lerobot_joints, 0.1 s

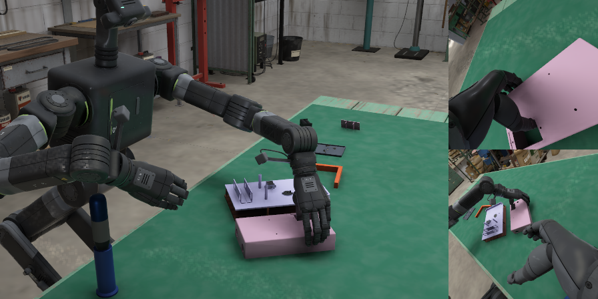R joints 67 75 -43 94 130 -78 24, 442 -299 226, -43 73 -53, 90 33 -28, 91, tips 15 -6 124, 21 100 125, 4 100 125, -12 100 122, -27 97 106. L joints 85 0 -66 42 68 -62 -15, 680 -36 41, 0 10 -99, -63 77 8, 74, tips 15 -3 125, 21 -92 126, 4 -92 125, -12 -92 122, -27 -88 110. Torso joints 189. Base. Camera 1095 -1150 719, -46 81 -37, 87 50 -1
{"right_j1.pos": 67.2, "right_j2.pos": 75.4, "right_j3.pos": -42.7, "right_j4.pos": 94.1, "right_j5.pos": 129.7, "right_j6.pos": -78.4, "right_j7.pos": 23.9, "right_grip.pos": 95, "right_thumb_x.pos": 15.0, "right_thumb_y.pos": -6.4, "right_thumb_z.pos": 124.1, "right_index_x.pos": 20.8, "right_index_y.pos": 99.5, "right_index_z.pos": 125.2, "right_middle_x.pos": 3.6, "right_middle_y.pos": 99.6, "right_middle_z.pos": 125.0, "right_ring_x.pos": -12.2, "right_ring_y.pos": 100.1, "right_ring_z.pos": 122.0, "right_little_x.pos": -27.3, "right_little_y.pos": 96.8, "right_little_z.pos": 106.1, "left_j1.pos": 84.9, "left_j2.pos": 0.5, "left_j3.pos": -66.5, "left_j4.pos": 42.3, "left_j5.pos": 68.0, "left_j6.pos": -62.3, "left_j7.pos": -15.2, "left_grip.pos": 77, "left_thumb_x.pos": 14.6, "left_thumb_y.pos": -3.5, "left_thumb_z.pos": 124.6, "left_index_x.pos": 21.1, "left_index_y.pos": -92.1, "left_index_z.pos": 125.5, "left_middle_x.pos": 4.1, "left_middle_y.pos": -92.3, "left_middle_z.pos": 125.1, "left_ring_x.pos": -12.1, "left_ring_y.pos": -91.9, "left_ring_z.pos": 121.6, "left_little_x.pos": -27.4, "left_little_y.pos": -87.7, "left_little_z.pos": 109.6, "t1.pos": 189.1, "forward.pos": 0.0, "left.pos": 0.0, "turn_left.pos": 0.0}

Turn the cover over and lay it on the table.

{"right_j1.pos": 67.2, "right_j2.pos": 75.5, "right_j3.pos": -42.7, "right_j4.pos": 94.2, "right_j5.pos": 129.7, "right_j6.pos": -78.4, "right_j7.pos": 23.9, "right_grip.pos": 95, "right_thumb_x.pos": 15.0, "right_thumb_y.pos": -6.9, "right_thumb_z.pos": 123.9, "right_index_x.pos": 20.9, "right_index_y.pos": 99.7, "right_index_z.pos": 124.8, "right_middle_x.pos": 3.6, "right_middle_y.pos": 99.7, "right_middle_z.pos": 125.0, "right_ring_x.pos": -12.1, "right_ring_y.pos": 99.9, "right_ring_z.pos": 122.0, "right_little_x.pos": -28.1, "right_little_y.pos": 99.9, "right_little_z.pos": 104.5, "left_j1.pos": 85.0, "left_j2.pos": 0.5, "left_j3.pos": -66.4, "left_j4.pos": 42.2, "left_j5.pos": 68.1, "left_j6.pos": -62.4, "left_j7.pos": -15.2, "left_grip.pos": 64, "left_thumb_x.pos": 14.6, "left_thumb_y.pos": -3.9, "left_thumb_z.pos": 124.6, "left_index_x.pos": 21.1, "left_index_y.pos": -92.1, "left_index_z.pos": 125.5, "left_middle_x.pos": 4.1, "left_middle_y.pos": -92.3, "left_middle_z.pos": 125.1, "left_ring_x.pos": -12.1, "left_ring_y.pos": -91.9, "left_ring_z.pos": 121.6, "left_little_x.pos": -27.4, "left_little_y.pos": -88.8, "left_little_z.pos": 109.2, "t1.pos": 189.1, "forward.pos": 0.0, "left.pos": 0.2, "turn_left.pos": 0.0}
